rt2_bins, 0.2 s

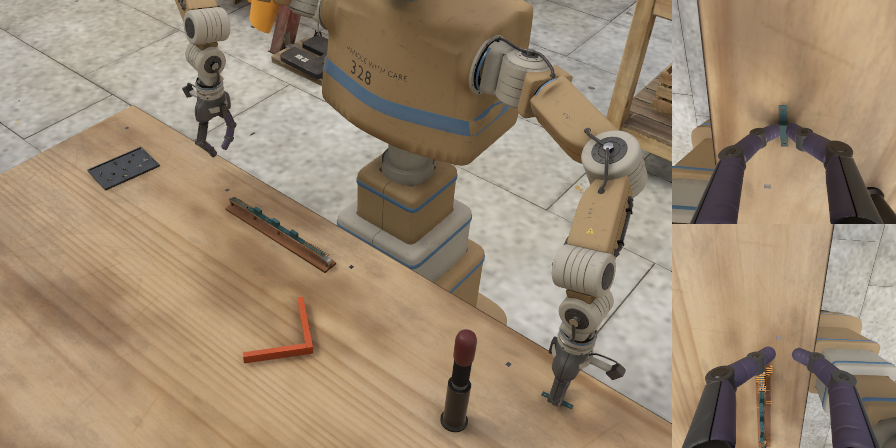R 332 -296 111, -1 -1 -100, -100 -1 1, 18, tips 0 -18 146, 0 17 147. L 353 614 18, 0 0 -100, 99 16 0, 3, tips 0 9 146, 0 -10 146. Base. Camera 1222 883 1178, -55 -50 -67, -67 74 -1

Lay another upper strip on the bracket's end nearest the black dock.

0 128 128 128 128 128 128 217 128 128 128 128 128 128 129 127 140 128 128 128 255 128 128 128 128 128 128 128 128 128
